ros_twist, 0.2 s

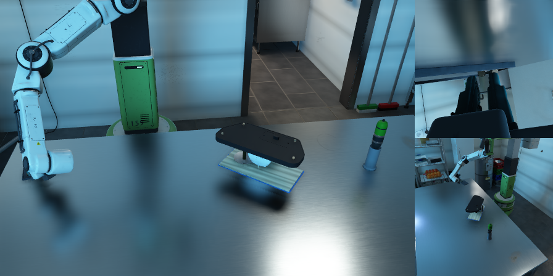R 624 -349 27, -58 -62 -53, 73 -68 0, 14. Base. Camera 1736 107 844, -83 12 -55, 14 99 0

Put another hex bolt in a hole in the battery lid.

twist: {linear: {x: -0.005, y: 0.001, z: -0.014}, angular: {x: 0.00, y: 0.00, z: 0.00}}
gripper: {position: 0.014}
cmd_vel: {linear: {x: 0.000, y: 0.000}, angular: {z: 0.00}}
